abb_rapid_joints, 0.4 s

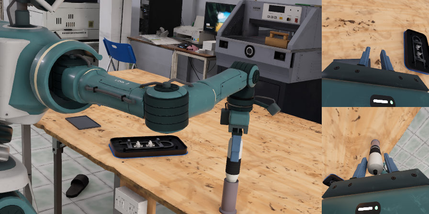R joints 91 89 -85 101 -89 95 -117, 374 -491 172, 1 0 -100, -77 -64 -1, 48. L joints 78 82 -105 133 16 -34 -111, 451 257 112, 77 -28 -57, -35 -94 0, 30. Torso joints 334. Base. Camera -485 -1133 592, 65 71 -28, 75 -66 6
T_ROB_R: MoveAbsJ [90.9,88.6,-85.4,101.4,-88.9,95.4,-116.8], vmax, fine, tool0;
T_ROB_R: g_MoveTo 48.3;
T_ROB_L: MoveAbsJ [77.9,82.0,-104.7,132.5,16.3,-34.2,-111.0], vmax, fine, tool0;
T_ROB_L: g_MoveTo 30.0;
Set_torso [333.8];
Set_base [0.0,0.0,0.0];

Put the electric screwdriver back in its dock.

T_ROB_R: MoveAbsJ [91.2,88.6,-85.1,101.8,-88.9,96.1,-116.7], vmax, fine, tool0;
T_ROB_R: g_MoveTo 61.9;
Set_base [0.0,-0.2,0.0];
